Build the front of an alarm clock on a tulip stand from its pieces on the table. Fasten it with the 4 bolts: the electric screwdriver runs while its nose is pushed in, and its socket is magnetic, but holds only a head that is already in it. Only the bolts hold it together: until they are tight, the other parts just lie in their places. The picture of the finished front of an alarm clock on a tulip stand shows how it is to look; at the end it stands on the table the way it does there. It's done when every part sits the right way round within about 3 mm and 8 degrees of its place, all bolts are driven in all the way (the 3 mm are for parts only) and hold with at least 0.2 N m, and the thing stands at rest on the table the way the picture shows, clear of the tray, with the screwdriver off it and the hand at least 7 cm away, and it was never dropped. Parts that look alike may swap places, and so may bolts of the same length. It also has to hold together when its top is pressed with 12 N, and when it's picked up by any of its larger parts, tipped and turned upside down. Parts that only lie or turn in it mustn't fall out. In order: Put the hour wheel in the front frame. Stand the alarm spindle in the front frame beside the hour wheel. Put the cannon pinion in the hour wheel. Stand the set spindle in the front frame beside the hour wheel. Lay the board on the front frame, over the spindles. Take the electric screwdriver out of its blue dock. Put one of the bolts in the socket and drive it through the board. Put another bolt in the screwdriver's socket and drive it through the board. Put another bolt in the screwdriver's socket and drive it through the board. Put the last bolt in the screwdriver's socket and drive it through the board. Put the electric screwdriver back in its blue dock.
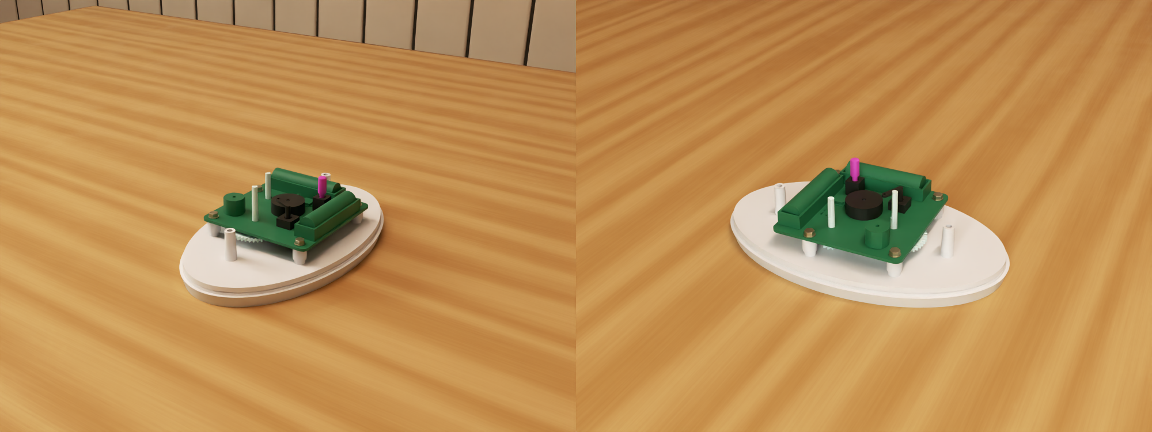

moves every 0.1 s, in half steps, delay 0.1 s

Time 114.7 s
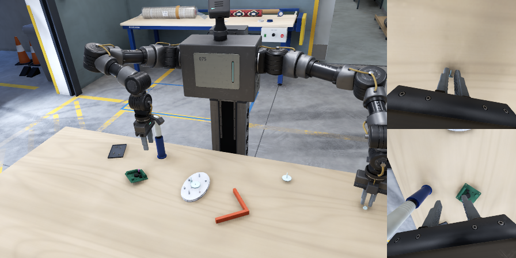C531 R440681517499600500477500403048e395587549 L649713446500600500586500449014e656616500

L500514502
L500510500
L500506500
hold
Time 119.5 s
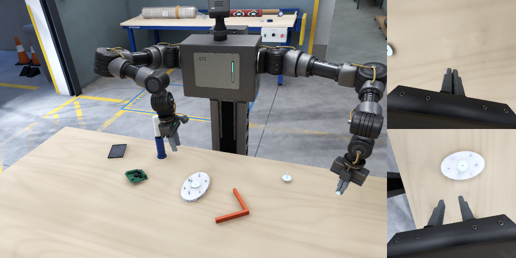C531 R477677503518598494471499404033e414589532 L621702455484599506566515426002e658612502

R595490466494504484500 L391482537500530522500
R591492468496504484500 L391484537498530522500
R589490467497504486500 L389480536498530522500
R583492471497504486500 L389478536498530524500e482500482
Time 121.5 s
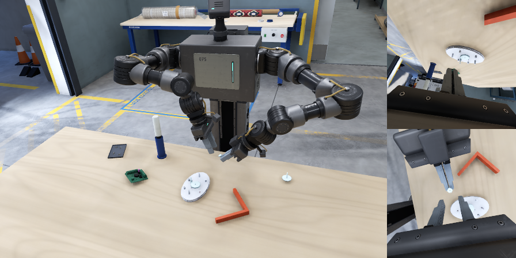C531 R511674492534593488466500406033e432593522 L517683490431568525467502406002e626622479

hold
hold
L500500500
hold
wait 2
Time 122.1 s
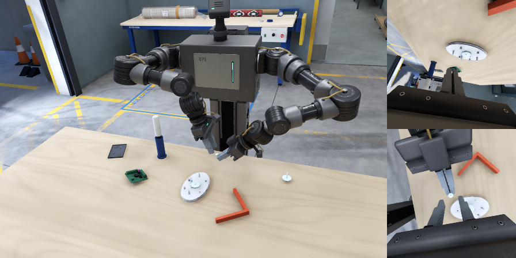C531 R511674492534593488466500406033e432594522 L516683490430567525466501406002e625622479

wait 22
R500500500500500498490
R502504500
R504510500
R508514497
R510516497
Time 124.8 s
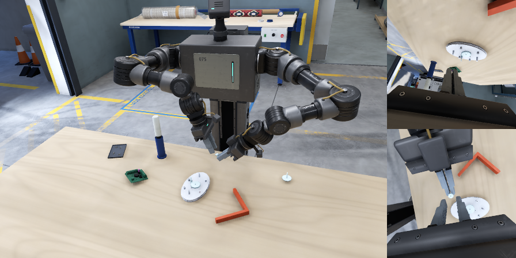C531 R512675491534593488466500406023e432595521 L516683490430567525466501406002e625622479

R510516499
R508516499
R504512500
R502508500
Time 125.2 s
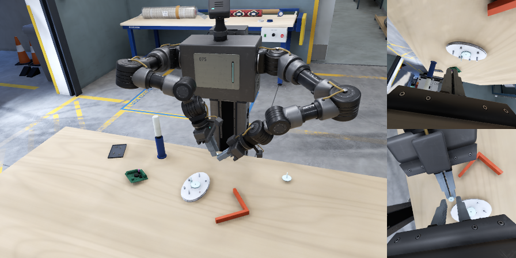C531 R514678491534593488466500406023e434597520 L516683490430567525466501406002e625622479

R502504500
hold
R500502500
R500500500500500500477
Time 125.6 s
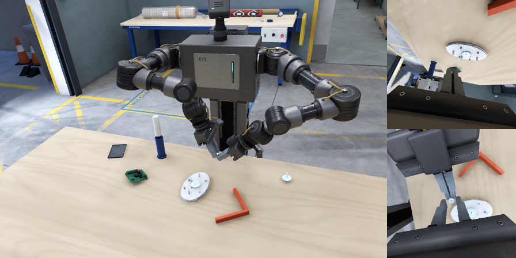C531 R514679491534593488466500406023e434598520 L516683490430567525466501406002e625622479

hold
hold
hold
hold
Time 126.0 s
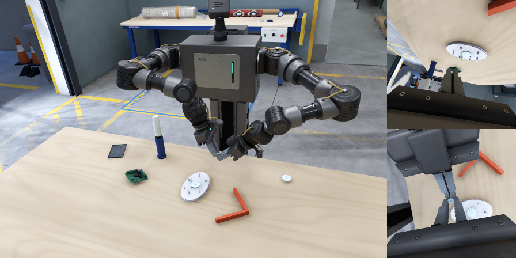C531 R514679491534593488466500406014e434598520 L516683490430567525466501406002e625622479

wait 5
L500500500500500500516
hold
hold
hold
hold
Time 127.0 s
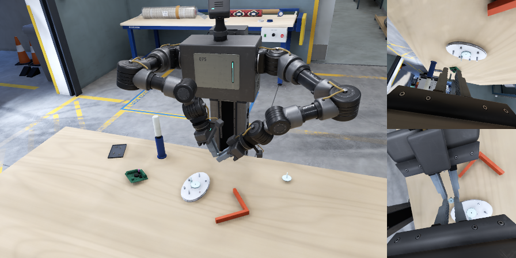C531 R514679491534593488466500406014e434598520 L516683490430567525466501406018e625622479

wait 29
R494500501 L506504499
R484502498502504504500 L518512498498502500500
R469512493507510509500 L536522498498504498512
R453532489512518519500 L555530502498506496500e536496516
R438554484515524525500 L571536509495510492500
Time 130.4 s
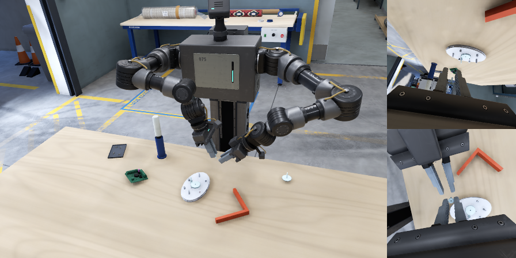C531 R509681490530595489462502408014e435598520 L521686490431568526465500406019e630622481

R428568481515528529500 L582538516495514490500
R427574479515528531500 L587538521495516490500
R434572481513526529500 L589540525495518490500
R450564485508520523500 L591540525493518489500
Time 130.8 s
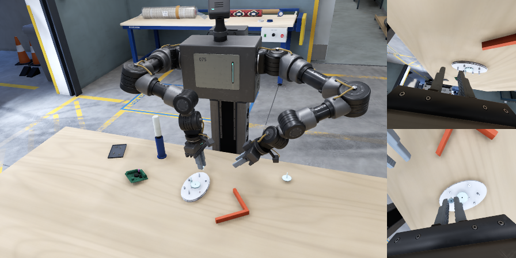C531 R495695486509600497444502417014e441603517 L538694493438573530456499410030e640622487

R469552493503512514500 L591538525495518488500
R484536498503506506500 L589536525495518488500
R494522499500502502500 L587536525495518490500e535492527
R500510500 L579536522495516490500
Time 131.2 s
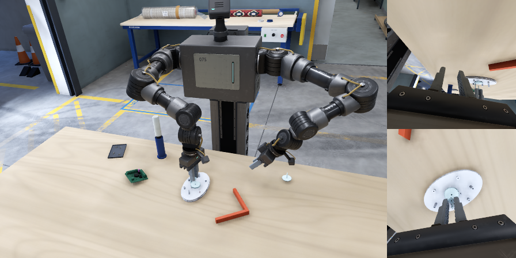C531 R489705484500600500437500422014e444608516 L557702498448579534444499417030e649621493

R500504500 L568538517497514492500
L552538513497510494500
L531532509500506496500
L515524505500504498500
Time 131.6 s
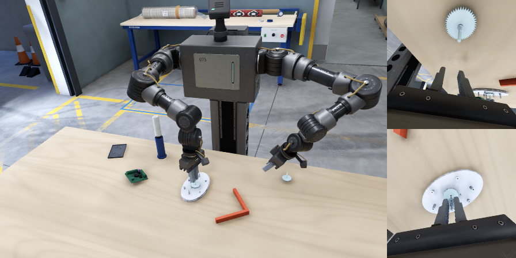C531 R489706484500600500438500422014e444609516 L570709502455581536437500422030e652622496

L504516502500502498500
L500508500
hold
hold
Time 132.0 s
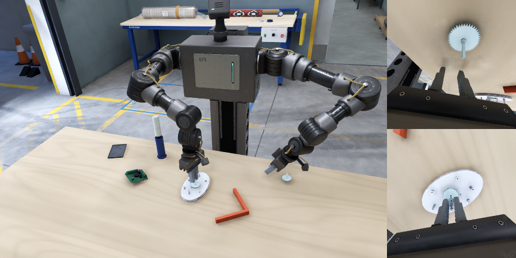C531 R489706484500600500438500422014e444609516 L571712502456582537436500423030e651623496

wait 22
R502502500
R504506500
R504508500
R502506500
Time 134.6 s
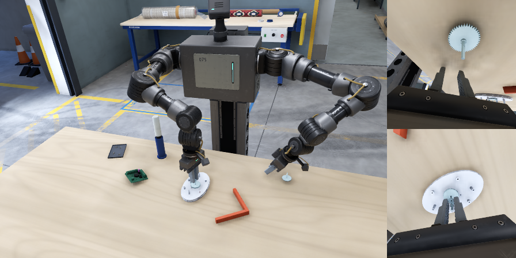C531 R489707484500600500438500422014e445610516 L571712502456582537436500423030e651623496

R500504500
R502504500
R500502500
R500502502
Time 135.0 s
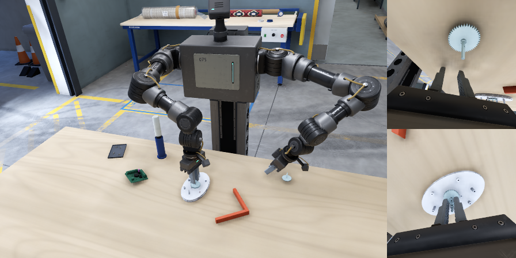C531 R490707484500600500438500422014e445610516 L571712502456582537436500423030e651623496

R498502502
R500502500
hold
R502500502
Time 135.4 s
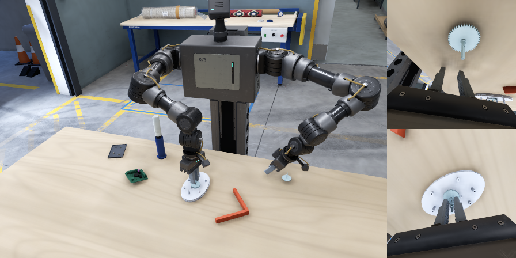C531 R490708484500600500438500422014e445610516 L571712502456582537436500423030e651623496

hold
R498498500
hold
R500500500
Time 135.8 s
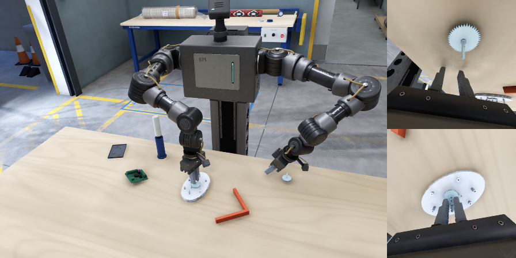C531 R489708484500600500438500422014e445610516 L571712502456582537436500423030e651623496

R502502500
hold
R500502500
hold
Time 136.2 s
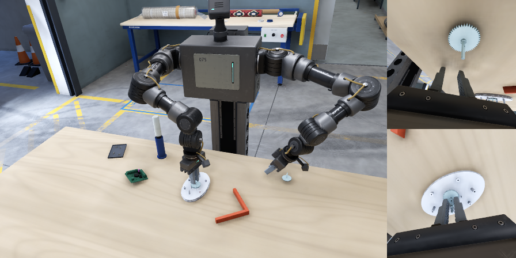C531 R490708484500600500438500422014e445611516 L571712502456582537436500423030e651623496

hold
hold
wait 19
R500502500
R500504500
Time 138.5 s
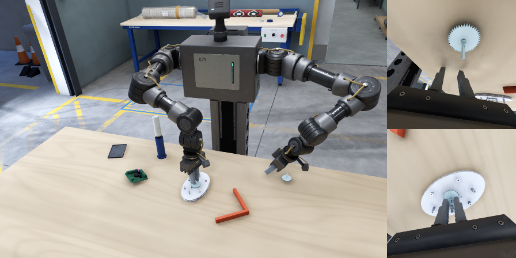C531 R490708484500600500438500422014e445611516 L571712502456582537436500423030e651623496

R500506502
R500508502e508498499
R500508502 Le500496500
R502506500
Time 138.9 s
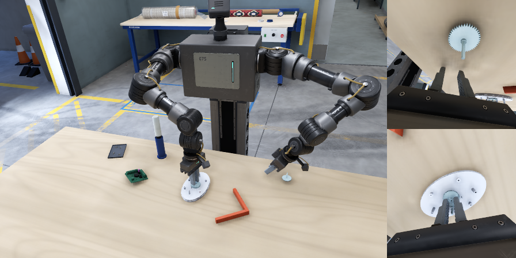C531 R490709484500600500438500422014e446611516 L571712502456582537436500423030e651622495

R500506500
R500500498
R500504502
hold
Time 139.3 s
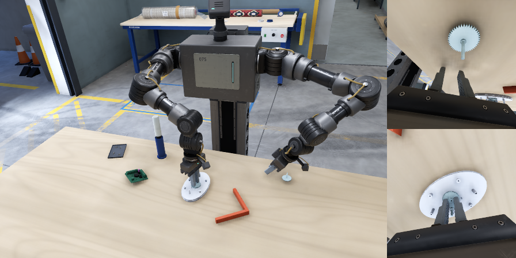C531 R490711484500600500438500422014e446612516 L571712502456582537436500423030e651622496

hold
hold
hold
hold
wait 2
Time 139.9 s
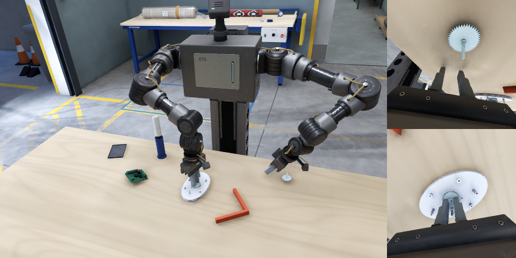C531 R490711484500600500438500422014e446612516 L571712502456582537436500423030e651622496

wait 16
R500500500500500502514
R500500500500500502507
hold
hold
hold
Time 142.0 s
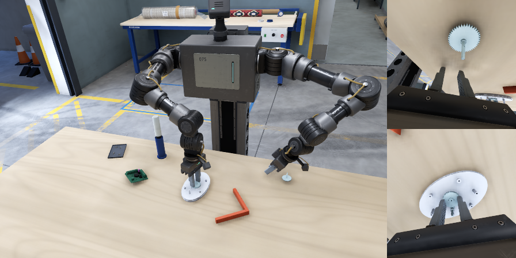C531 R490711484499600500438499422021e446612516 L571712502456582537436500423030e651622496

hold
hold
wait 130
R498490500 L500496496500494498500
R498474500 L501492488498484496500
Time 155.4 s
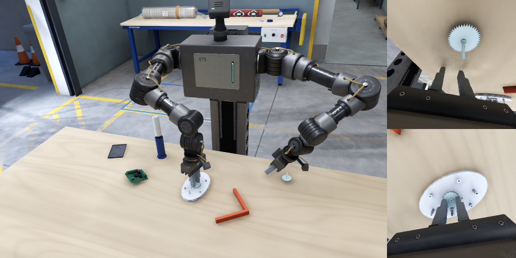C531 R490710484499600500438499422021e446612516 L571712502456582536437501422030e651622496

R496460500500504500500 L500490478497470492500
R490452505500510500540 L499490472497456490500
R475456509500522500540 L498492464497444488500
R453472517500536498540 L500494460495438490500
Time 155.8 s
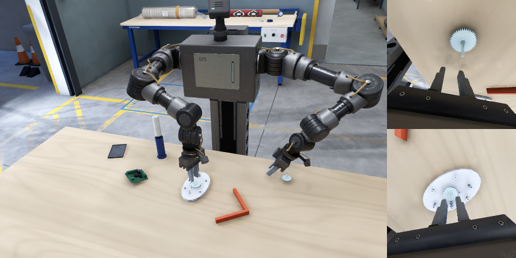C531 R487701485499600500432499427027e442606517 L571710496453586521462502407030e655621499

R436484523500550498540 L499494456495436492500
R426494526502558500540 L499492456496436496500
R420496528502564500540e428496528 L500494458496436500500
R419498531500568500540e431482531 L502494458496434502500
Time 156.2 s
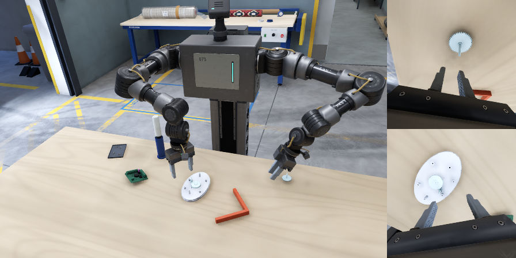C531 R473699490500600500409500460085e427605522 L571709487452588496508500400030e659621503

R419498531500568500500 L502494458495436507500
R417500531502568500500 L500496460495438509500
R417496529500568500500 L500498460495444511500
R417498531500568500500 L501506468495452511500
